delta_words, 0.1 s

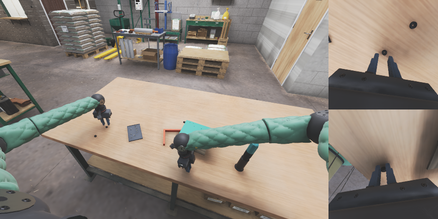R 137 735 385, 23 96 -12, 47 0 88, 15. L -432 721 723, 0 100 -1, -100 0 -1, 26. Base. Camera 754, 0 63 78, 100 0 0

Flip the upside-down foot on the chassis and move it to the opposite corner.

R right 3 up 26 away 3 ccw 1 tipleft 2 close 3 L right 0 B500500500
